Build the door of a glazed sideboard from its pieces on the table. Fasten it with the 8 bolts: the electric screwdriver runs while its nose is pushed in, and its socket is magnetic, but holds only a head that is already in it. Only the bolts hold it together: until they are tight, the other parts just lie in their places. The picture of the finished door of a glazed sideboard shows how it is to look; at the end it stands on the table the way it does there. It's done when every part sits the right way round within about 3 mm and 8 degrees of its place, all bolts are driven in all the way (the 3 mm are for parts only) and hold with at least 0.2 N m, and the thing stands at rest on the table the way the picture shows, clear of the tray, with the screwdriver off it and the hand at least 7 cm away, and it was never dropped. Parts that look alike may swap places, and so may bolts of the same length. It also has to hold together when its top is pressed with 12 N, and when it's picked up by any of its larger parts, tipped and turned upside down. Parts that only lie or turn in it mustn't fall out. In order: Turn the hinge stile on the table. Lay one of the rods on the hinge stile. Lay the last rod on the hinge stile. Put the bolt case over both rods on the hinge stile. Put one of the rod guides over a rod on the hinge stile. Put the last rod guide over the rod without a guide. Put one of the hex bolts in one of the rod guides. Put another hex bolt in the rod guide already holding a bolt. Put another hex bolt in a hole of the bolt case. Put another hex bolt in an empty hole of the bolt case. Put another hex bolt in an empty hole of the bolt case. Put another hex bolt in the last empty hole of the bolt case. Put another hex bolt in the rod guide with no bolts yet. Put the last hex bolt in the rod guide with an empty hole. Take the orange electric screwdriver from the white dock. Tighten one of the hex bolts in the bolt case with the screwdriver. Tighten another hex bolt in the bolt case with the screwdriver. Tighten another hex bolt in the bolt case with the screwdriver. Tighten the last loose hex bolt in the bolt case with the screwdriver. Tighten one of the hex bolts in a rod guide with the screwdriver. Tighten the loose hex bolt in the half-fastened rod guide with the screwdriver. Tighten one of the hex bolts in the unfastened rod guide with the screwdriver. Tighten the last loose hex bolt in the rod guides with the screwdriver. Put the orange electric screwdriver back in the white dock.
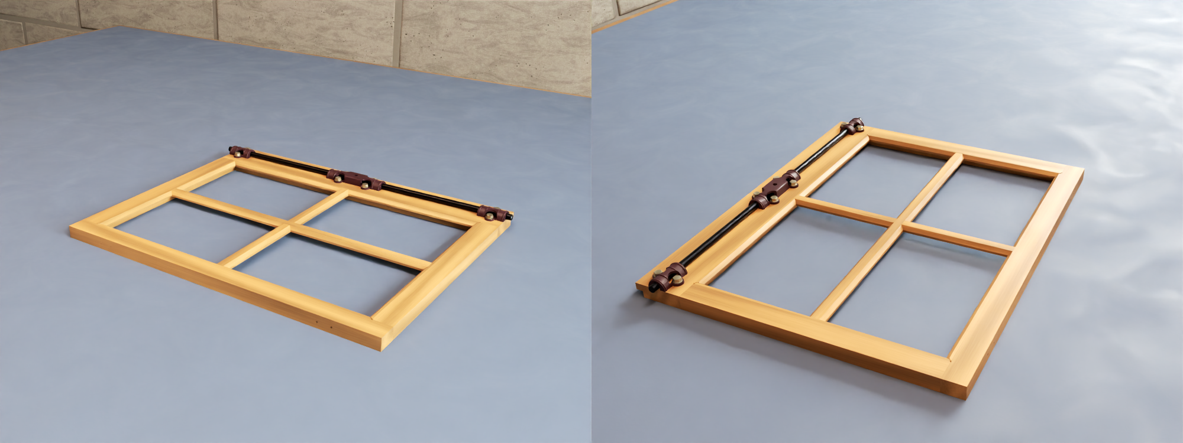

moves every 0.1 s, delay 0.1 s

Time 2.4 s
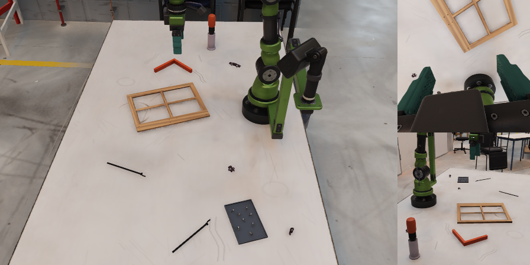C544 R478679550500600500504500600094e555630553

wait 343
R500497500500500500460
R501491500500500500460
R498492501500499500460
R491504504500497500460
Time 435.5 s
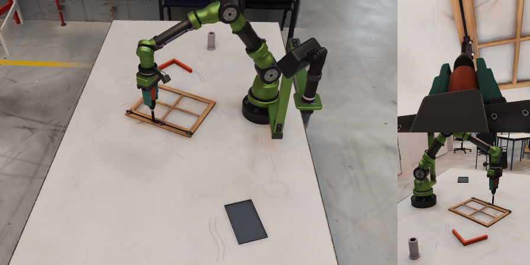C544 R450730534499600499546502589038e520642546

hold
R501501501
hold
hold
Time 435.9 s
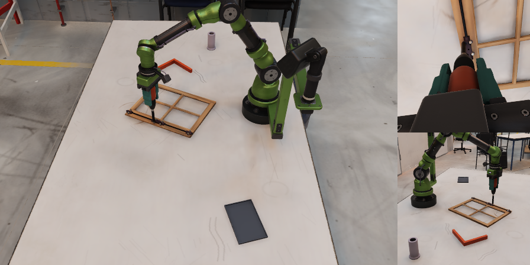C544 R450730534499600499546502589038e521642546

hold
R501502501
hold
hold
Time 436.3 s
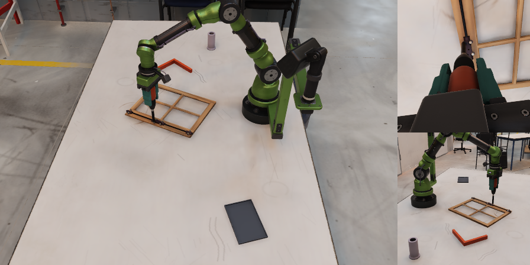C544 R450730534499600498546502589038e520642546

hold
hold
hold
R501500501
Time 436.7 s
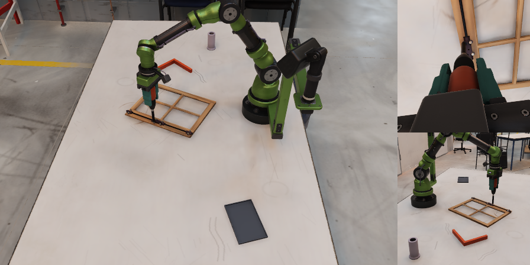C544 R450730534499600498546502589038e520642546

hold
R501500501
hold
hold
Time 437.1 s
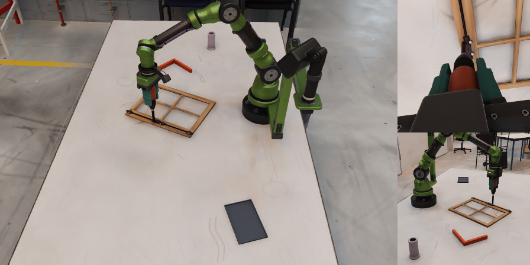C544 R450730534500600499546501589038e520642546

hold
R500502500
hold
hold
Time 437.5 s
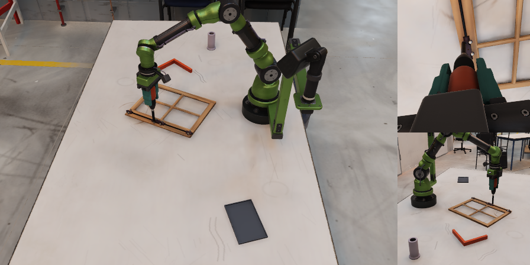C544 R450730534500600499546501589038e520642546

hold
hold
hold
hold
hold
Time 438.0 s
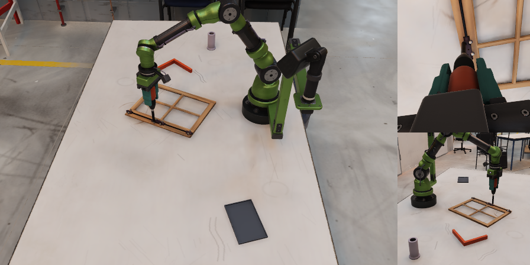C544 R450730534500600499546501589038e520642546

R500499500
R500495500
R500493500
R499491500
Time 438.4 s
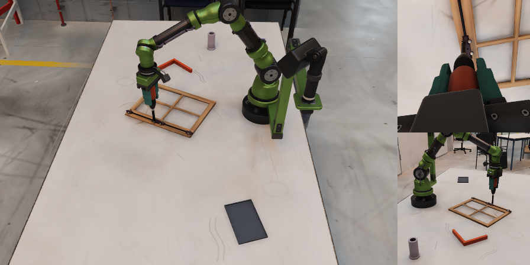C544 R450729534501600499546500589038e520642546

R498491500
R496492500
R494496499
R493500499
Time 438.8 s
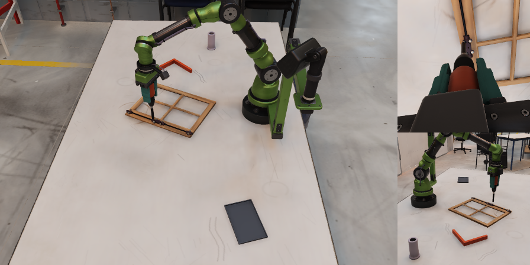C544 R448727534500600499546501589038e520642546

R495501499
hold
hold
hold
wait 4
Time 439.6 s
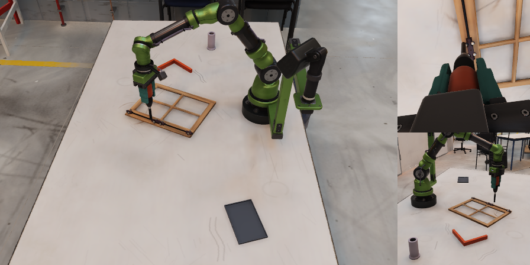C544 R447727534500600499546501589038e519643546

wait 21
R501499500
R505500498
R510501497
R512501496
R514501495
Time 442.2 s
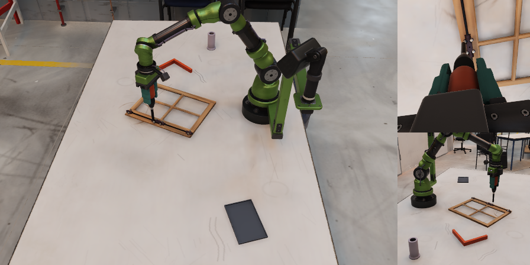C544 R450728533500600499546501589038e521642546

R515502494
R513502495
R509503497
R505503498
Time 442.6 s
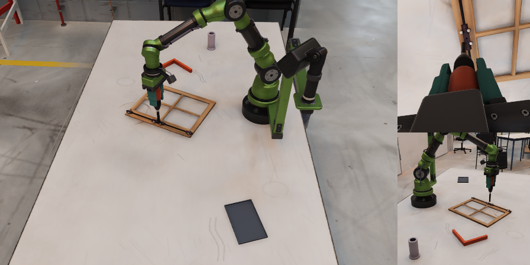C544 R456729531500600499546501589038e525640546

hold
R500500500
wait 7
R499500500
R499501500
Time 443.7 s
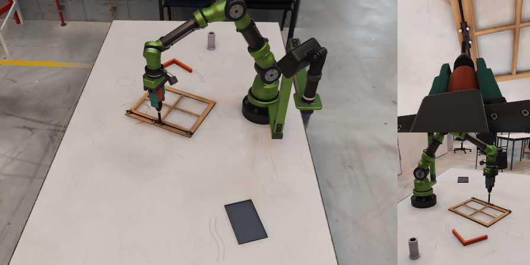C544 R456730530500600499546501589038e525640545

R500501500
R500501500
hold
R500500500
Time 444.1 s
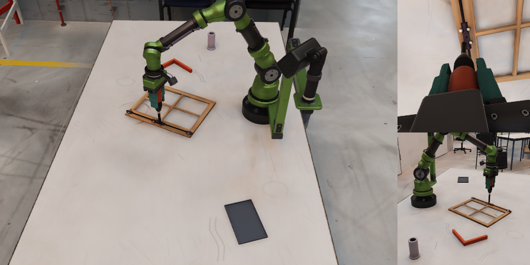C544 R456730530500600499546501589038e525640545

R500500500
hold
hold
R500500500
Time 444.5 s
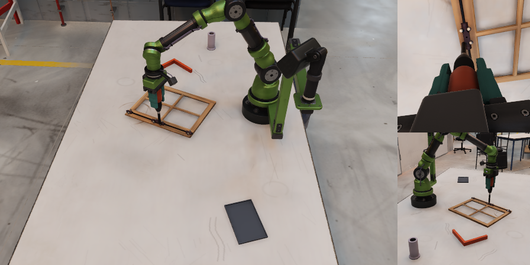C544 R456730530500600499546501589038e525640545

hold
hold
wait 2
R500501500
R501501500
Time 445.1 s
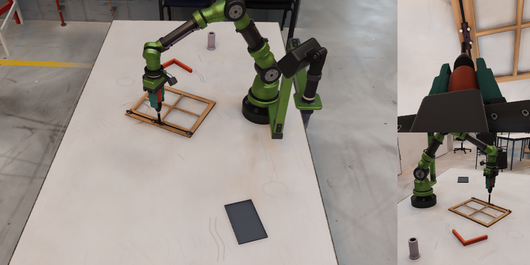C544 R456730530500600499546501589038e524640545

R501501501
R502501501
R502501501
R502501501
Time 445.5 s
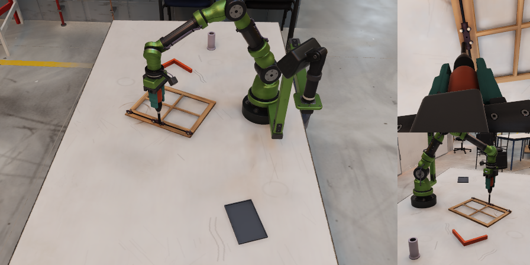C544 R456730530499600499546502589038e525639546

hold
hold
R501502501
hold
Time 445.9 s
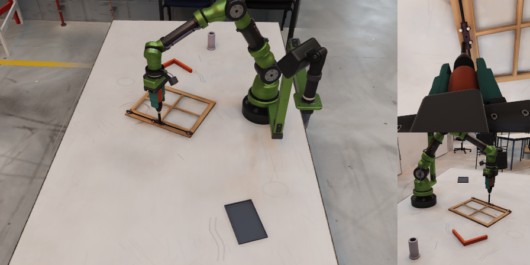C544 R456730531500600498546502589038e525639546

hold
hold
hold
hold
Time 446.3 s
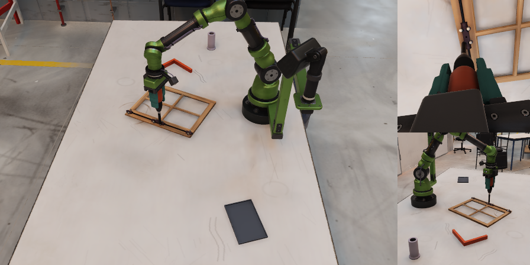C544 R456730531499600498546502589038e525639546

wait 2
R501500501
hold
R501500501
hold
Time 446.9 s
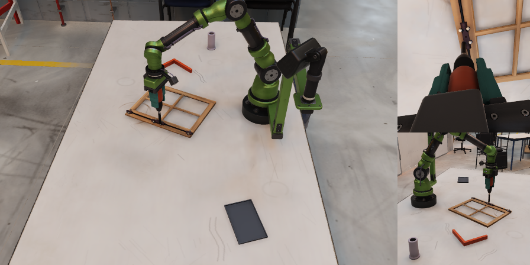C544 R457731531500600499546501589038e525639546

hold
R499499500
hold
R500500500
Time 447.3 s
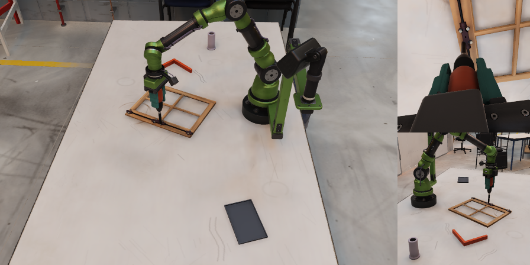C544 R456731531500600499546501589038e525640546

R500500500
hold
hold
hold
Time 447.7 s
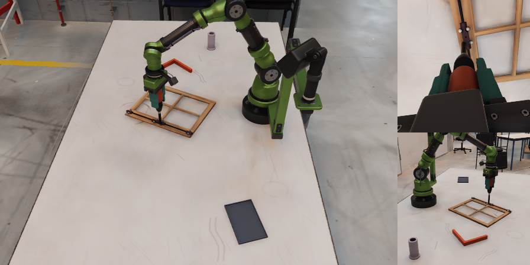C544 R456731531500600499546501589038e525640546

hold
R500501500
R500503500
R500504500
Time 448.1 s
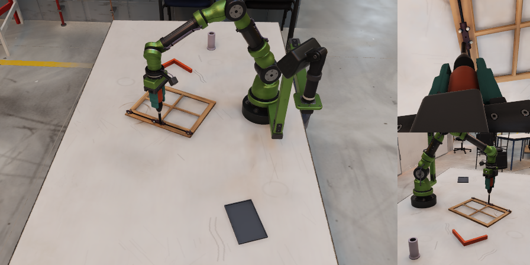C544 R456731531500600499546501589038e525640546

R500505500
R500505500
R500506500
hold
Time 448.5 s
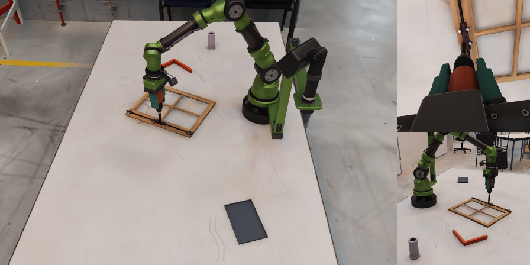C544 R456732531501600499546501589038e524640545

R500505500
hold
hold
R500505501
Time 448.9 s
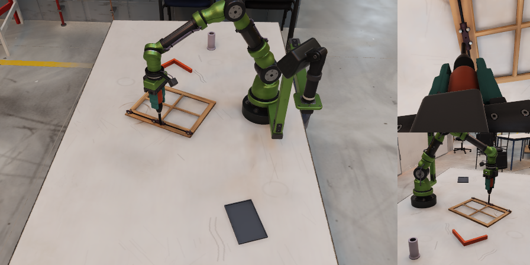C544 R456732531501600499546500589038e524640545

hold
hold
R501505500
hold
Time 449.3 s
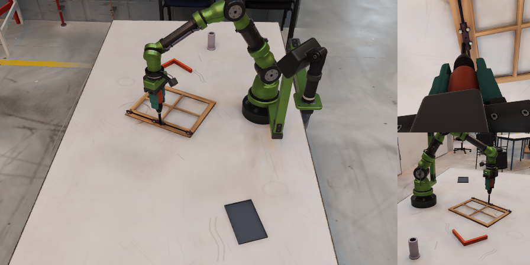C544 R456732531501600499546501589038e524640546

R500505500
hold
hold
hold
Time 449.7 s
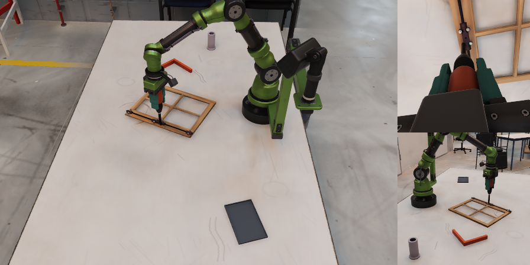C544 R456732531501600499546501589038e524640545

hold
Re500501496
hold
R500505500
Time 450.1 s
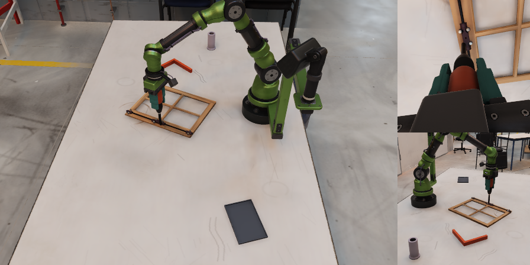C544 R456732531501600499546501589038e524640545

hold
R500506501
hold
hold
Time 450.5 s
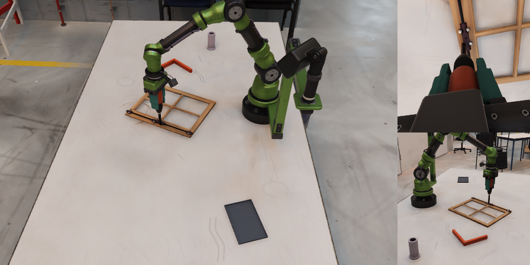C544 R456732531501600499546501589038e524640545

R501506500
hold
hold
hold
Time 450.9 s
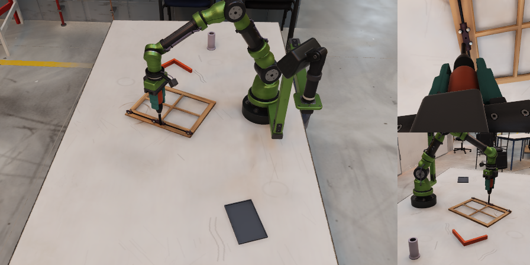C544 R456733531500600499546501589038e524640544

hold
hold
hold
hold
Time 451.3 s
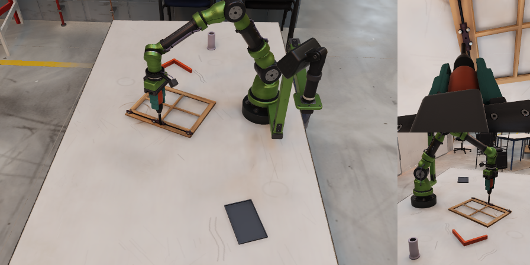C544 R456733531500600499546501589038e524640544

hold
hold
R500505501
hold
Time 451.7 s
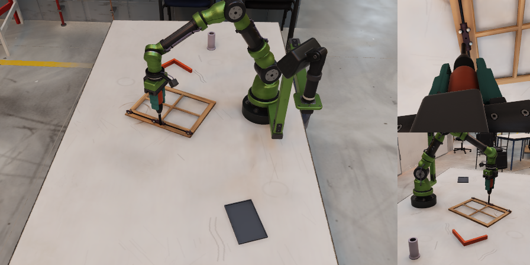C544 R456733531500600499545501589038e524640544

R500505501500501500500
hold
hold
hold
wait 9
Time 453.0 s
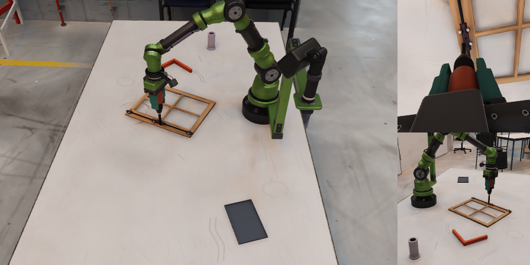C544 R456733531500600499546501589038e524640544

hold
hold
hold
hold
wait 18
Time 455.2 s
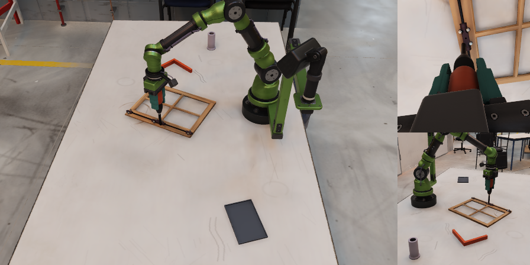C544 R456733531500600499546501589038e524640544

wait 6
R500503500500500500500
R500500500
R499499501498500498500
R496500503496500494500
